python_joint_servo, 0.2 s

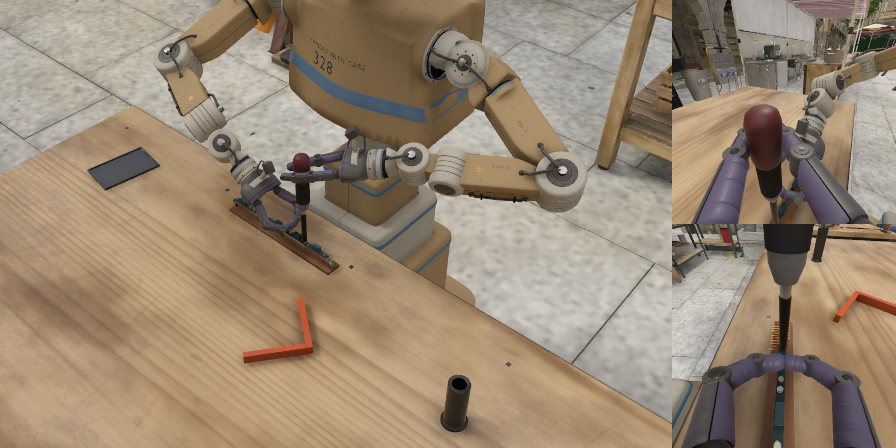R joints 67 20 -89 92 -29 3 149, 373 92 56, 0 86 -50, 100 0 0, 0, tips 0 -6 130, 0 5 130. L joints 39 68 -60 142 -4 -12 155, 362 100 225, 51 -85 -14, -86 -51 2, 13, tips 0 -7 150, 0 -37 157. Torso joints 415. Base. Camera 1220 992 1178, -55 -50 -67, -67 74 -1
right.servo_j([1.174, 0.345, -1.545, 1.610, -0.498, 0.059, 2.605])
right.gripper.move(0.000)
right.move_thumb(0.000, -0.006, 0.130)
right.move_index(0.000, 0.005, 0.130)
left.servo_j([0.680, 1.188, -1.043, 2.479, -0.070, -0.217, 2.697])
left.gripper.move(0.013)
left.move_thumb(0.000, -0.007, 0.150)
left.move_index(0.000, -0.037, 0.157)
torso.move(0.415)
base.move(0.000, 0.000, 0.000)

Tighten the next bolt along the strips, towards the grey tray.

right.servo_j([1.174, 0.344, -1.545, 1.609, -0.498, 0.059, 2.604])
right.move_thumb(0.000, -0.005, 0.128)
right.move_index(0.000, 0.000, 0.127)
left.servo_j([0.674, 1.187, -1.045, 2.474, -0.067, -0.214, 2.688])
left.gripper.move(0.000)
left.move_thumb(0.005, -0.057, 0.110)
left.move_index(-0.006, 0.026, 0.140)
